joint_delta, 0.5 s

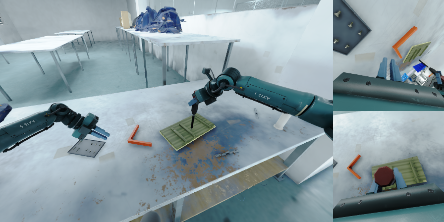R joints 85 48 -80 92 -105 57 18, 621 -193 979, 57 31 -76, 48 -88 0, 30. L joints 73 46 -82 61 -57 70 28, 570 237 847, 4 -67 -74, 38 -68 63, 10. Torso joints 346. Base. Camera 117 -9 1291, 82 -8 -57, -10 -99 0

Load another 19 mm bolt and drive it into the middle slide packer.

R486504496504490487503471 L570511416475270565254501 B500500500
